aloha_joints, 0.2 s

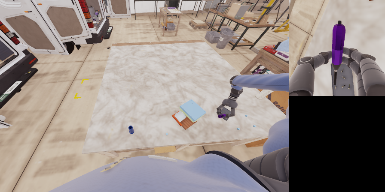R joints 82 61 -132 59 -73 28 63, 518 -812 82, -44 14 -89, 84 42 -35, 23, tips 0 -23 176, 15 23 178, -15 23 177. Torso joints 895. Base. Head -4 51. Camera 133 -17 944, 62 -4 -78, -7 -100 -1
[1.439, 1.069, -2.300, 1.036, -1.274, 0.489, 1.093, 0.15, 0.000, -0.023, 0.176, 0.015, 0.023, 0.178, -0.015, 0.023, 0.177, 0.895, 0.000, 0.000, 0.000, -0.066, 0.896]

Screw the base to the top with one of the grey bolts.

[1.415, 1.061, -2.293, 1.024, -1.252, 0.484, 1.098, 0.05, 0.000, 0.005, 0.164, 0.015, 0.000, 0.169, -0.015, 0.000, 0.167, 0.896, 0.000, 0.000, 0.000, -0.065, 0.896]
